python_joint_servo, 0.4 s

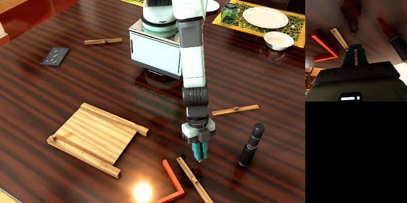R joints -37 56 6 103 18 0 -29, 409 346 59, 23 29 -93, -77 63 1, 13. Camera 919 451 813, -61 -34 -71, -49 87 0
arm.servo_j([-0.641, 0.975, 0.097, 1.800, 0.308, 0.000, -0.507])
arm.gripper.move(0.013)

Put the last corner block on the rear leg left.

arm.servo_j([-0.812, 0.997, -0.158, 1.643, 0.338, 0.444, -0.363])
arm.gripper.move(0.008)
